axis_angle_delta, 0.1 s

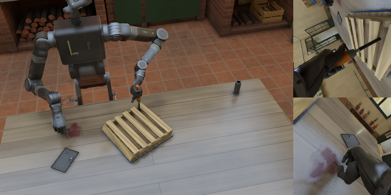R 402 -177 20, 0 0 -100, 99 11 0, 2, tips 18 34 107, 18 60 108, 7 44 74, -10 40 66, -21 39 60. L 403 323 192, 87 37 -32, -36 93 9, 0, tips 66 -96 78, 22 -30 71, 6 -28 61, -11 -27 54, -28 -39 69. Base. Camera 1691 161 1415, -72 10 -68, 18 98 -4

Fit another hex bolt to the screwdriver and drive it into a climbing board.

right position: 0.0 0.0 0.0; gripper: 0.2; thumb: 0.0 0.0 0.0; index: 0.0 0.0 0.0; middle: 0.0 0.0 0.0; ring: 0.0 0.0 0.0; little: 0.0 0.0 0.0
left position: 0.1 -0.1 0.0; rotation: -0.93 0.20 0.31 0.4; thumb: -0.2 0.0 0.2; index: 0.0 0.1 -0.4; middle: 0.0 -0.2 -0.2; ring: 0.0 -0.1 -0.3; little: 0.0 -0.1 -0.1
base: 0.0 0.0 0.0
